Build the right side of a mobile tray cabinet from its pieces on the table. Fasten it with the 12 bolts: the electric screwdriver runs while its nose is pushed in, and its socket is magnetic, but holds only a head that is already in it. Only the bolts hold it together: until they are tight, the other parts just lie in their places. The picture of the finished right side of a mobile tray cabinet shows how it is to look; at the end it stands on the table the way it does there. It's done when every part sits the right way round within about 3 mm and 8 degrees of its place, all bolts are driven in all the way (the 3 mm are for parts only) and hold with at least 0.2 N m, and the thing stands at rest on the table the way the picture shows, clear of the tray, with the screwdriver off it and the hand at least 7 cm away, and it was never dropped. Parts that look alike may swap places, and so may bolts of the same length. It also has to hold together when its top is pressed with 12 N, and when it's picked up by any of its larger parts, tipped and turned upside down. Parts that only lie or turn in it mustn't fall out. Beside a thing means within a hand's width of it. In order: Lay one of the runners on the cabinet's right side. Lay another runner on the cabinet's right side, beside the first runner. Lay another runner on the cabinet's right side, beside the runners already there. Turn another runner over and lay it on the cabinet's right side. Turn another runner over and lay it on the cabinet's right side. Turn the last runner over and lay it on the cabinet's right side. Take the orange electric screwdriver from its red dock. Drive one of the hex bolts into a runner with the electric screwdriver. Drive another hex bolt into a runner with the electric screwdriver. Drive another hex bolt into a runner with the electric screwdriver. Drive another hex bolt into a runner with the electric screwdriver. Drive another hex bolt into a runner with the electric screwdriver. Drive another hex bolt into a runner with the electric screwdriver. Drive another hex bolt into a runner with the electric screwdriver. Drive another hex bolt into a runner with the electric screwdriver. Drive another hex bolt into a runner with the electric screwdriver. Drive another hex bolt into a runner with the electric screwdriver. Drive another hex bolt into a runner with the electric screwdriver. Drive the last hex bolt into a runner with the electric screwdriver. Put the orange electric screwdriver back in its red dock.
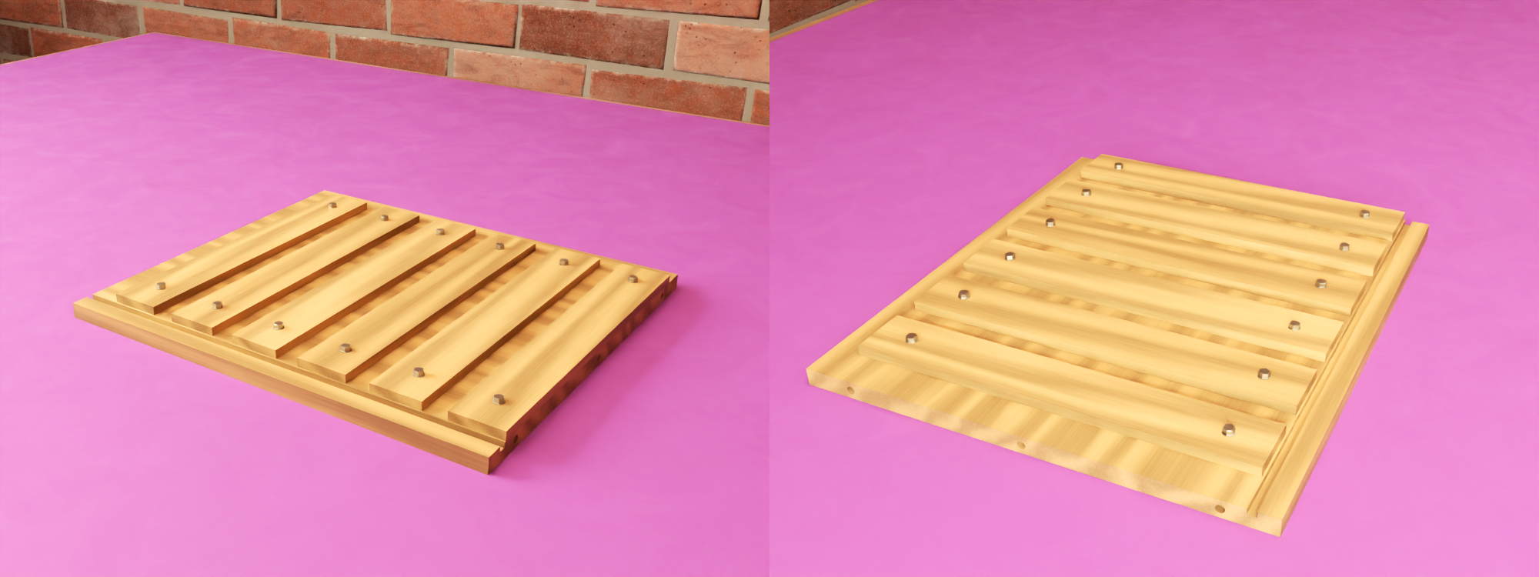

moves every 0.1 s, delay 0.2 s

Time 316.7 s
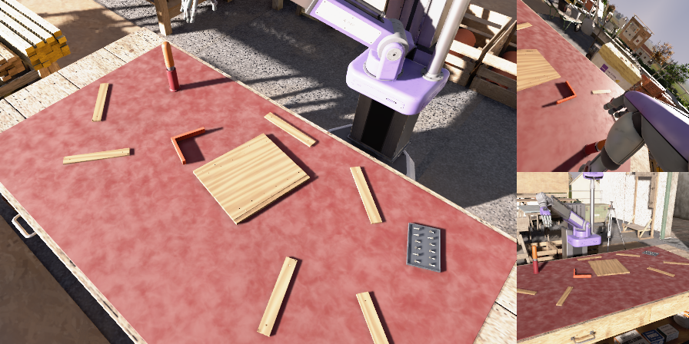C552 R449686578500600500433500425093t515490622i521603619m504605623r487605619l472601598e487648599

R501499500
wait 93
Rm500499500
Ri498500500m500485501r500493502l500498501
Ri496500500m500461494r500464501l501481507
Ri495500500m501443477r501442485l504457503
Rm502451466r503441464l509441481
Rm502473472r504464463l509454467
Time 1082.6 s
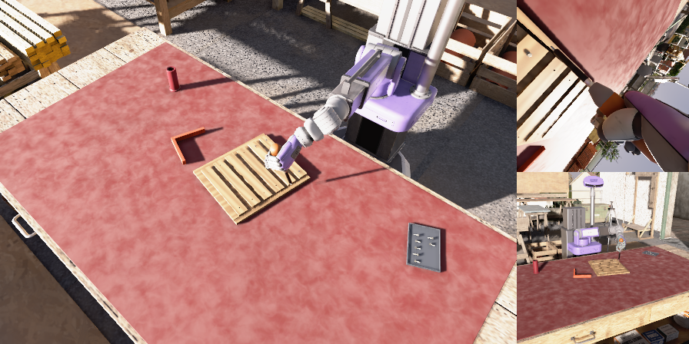C552 R501736450410533529486541410000t536566601i519532574m505529574r492526569l480527569e560710481

Rt498504498
hold
hold
hold
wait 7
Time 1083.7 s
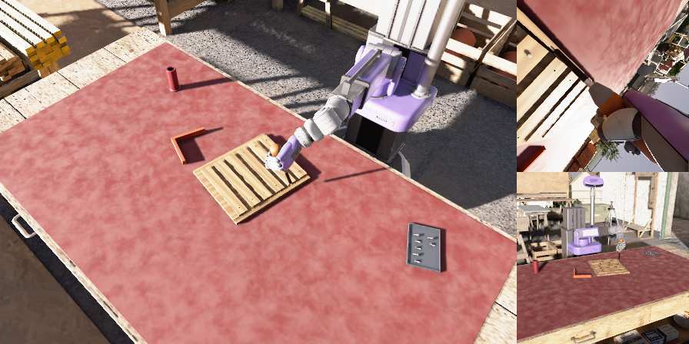C552 R501736450410533529486541410000t536566601i519532574m505529574r492526569l480527569e560710480

hold
Rl504500483
Rm500500497
hold
R499498501l503500483
R497498502i500498488
R493498502m500500498
R487499503
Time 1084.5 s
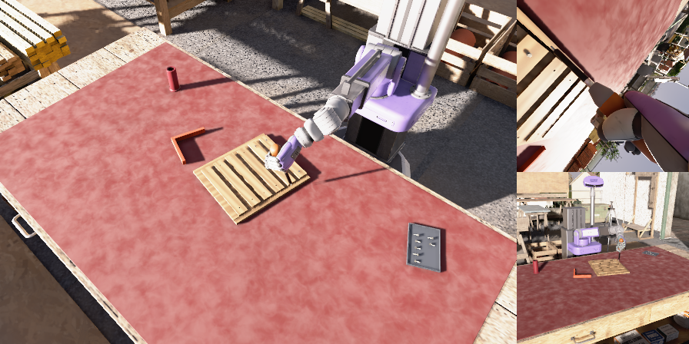C552 R501736450410533529486541410000t536566601i519532573m505529574r492526569l480527569e560710480

R482499503
R479499503t497504498l503500483
R481499503499500499500
R485500504
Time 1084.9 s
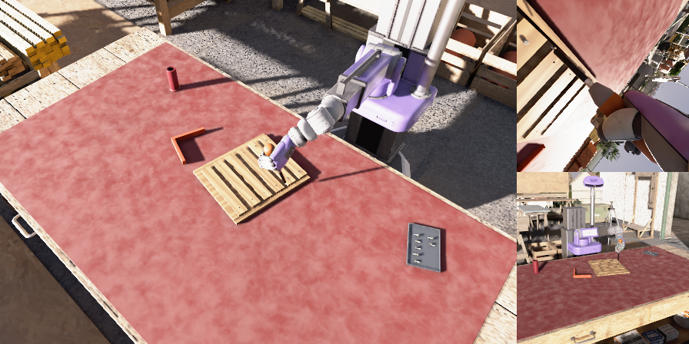C552 R494736450410534529486541410000t536566601i519531573m505529574r492526569l480527569e554710480

R491500503i501499488
R495499502
R496498501
R497499501t498505498
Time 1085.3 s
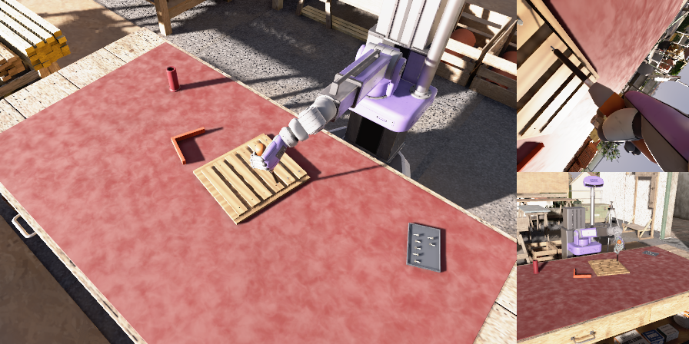C552 R490737451411534529486541410000t536565601i519531573m505529574r492526569l480527569e550710481

R498500500
R499501500
R499501501
R499500501l502500483
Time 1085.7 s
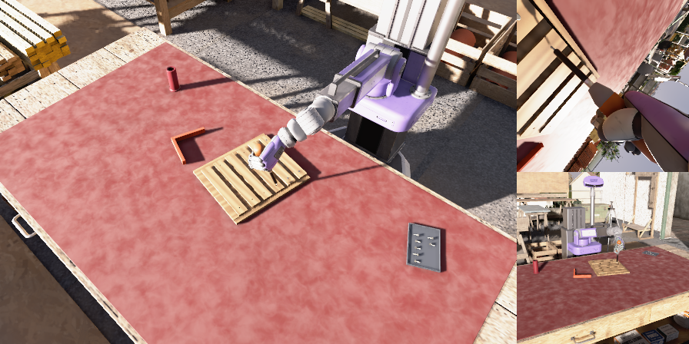C552 R489737451411534529486541410000t536565602i519531573m505529574r492526569l480527569e549711481

hold
hold
Ri502499488l503500483
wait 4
Rt498505496
hold
R500499502
R501500502
Ri501499489
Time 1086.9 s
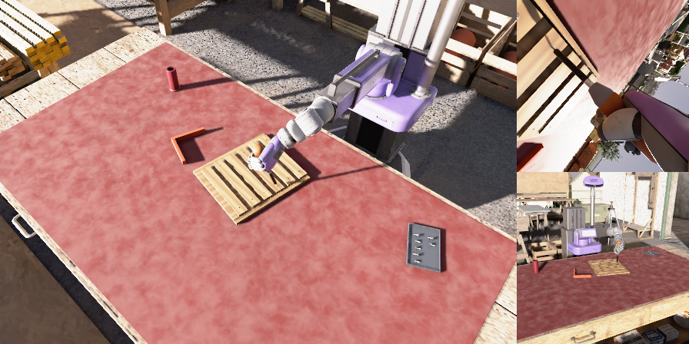C552 R489738451411534529486541410000t536566601i519531574m505529574r492526569l480527569e549711480

hold
Rt498504498l503500483
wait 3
R500498501i500500488
hold
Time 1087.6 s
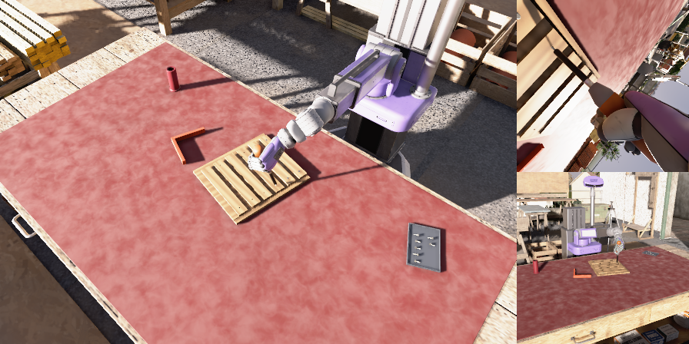C552 R489738451411534529486541410000t536566601i519531574m505529574r492526569l480527569e549712481

hold
R501499501m501500499
Rl504501483
R500499501
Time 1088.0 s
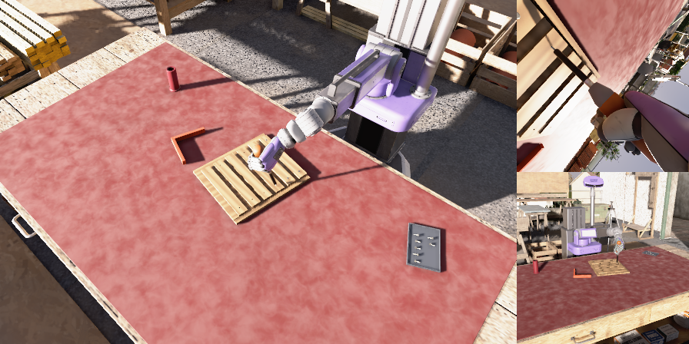C552 R489738451411534529486541410000t536566601i519532573m506529574r492526569l480527569e549712481

R500499501m500500498
Rl503500483
Ri501499489
R501499501500500499500
hold
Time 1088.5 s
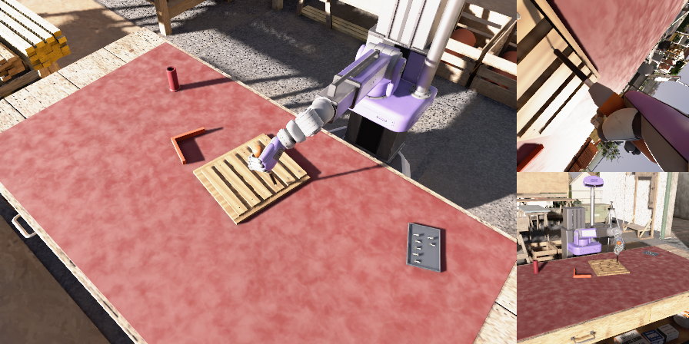C552 R489738451411534529486541410000t536566601i519532573m506529574r492526569l480527569e549712481

Rl503500483
hold
R500498501m499500498
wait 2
R499498501
hold
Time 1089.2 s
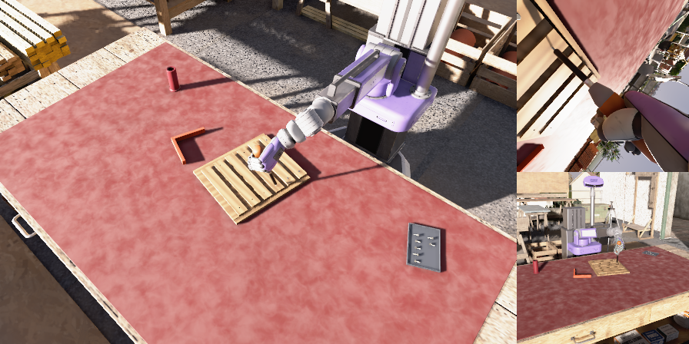C552 R489738451411534529486541410000t536566601i519531573m505529574r492526569l480527569e549711480

R498498501
hold
R499499500m501500498l502500484
R502498501499500502500
